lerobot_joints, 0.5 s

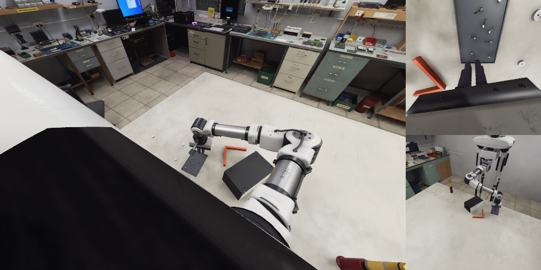R joints 14 86 -108 113 -106 75 -99, 582 299 52, 8 3 -100, -37 93 0, 10. Torso joints 684. Base. Head 35 50. Camera 233 44 711, 53 37 -77, 57 -82 0
{"j1.pos": 14.4, "j2.pos": 86.3, "j3.pos": -107.5, "j4.pos": 113.5, "j5.pos": -105.6, "j6.pos": 74.7, "j7.pos": -99.4, "grip.pos": 9, "t1.pos": 684.0, "forward.pos": 0.0, "left.pos": 0.0, "turn_left.pos": 0.0, "pan.pos": 35.0, "tilt.pos": 49.9}

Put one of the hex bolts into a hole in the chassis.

{"j1.pos": 14.4, "j2.pos": 86.1, "j3.pos": -108.0, "j4.pos": 114.1, "j5.pos": -106.3, "j6.pos": 74.6, "j7.pos": -98.5, "grip.pos": 9, "t1.pos": 684.0, "forward.pos": 0.0, "left.pos": 0.0, "turn_left.pos": 0.0, "pan.pos": 34.9, "tilt.pos": 50.0}
